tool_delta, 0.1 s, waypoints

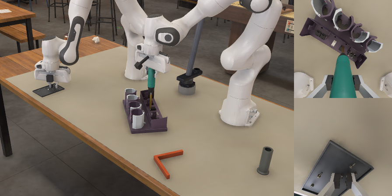R -498 865 1777, -1 100 -1, 99 1 -14, 11. L 49 668 1543, 0 100 0, -71 0 70, 36. Camera 888, 2 46 89, 100 -4 0

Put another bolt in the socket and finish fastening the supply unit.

R501500501500501501500 L500499499500500500490
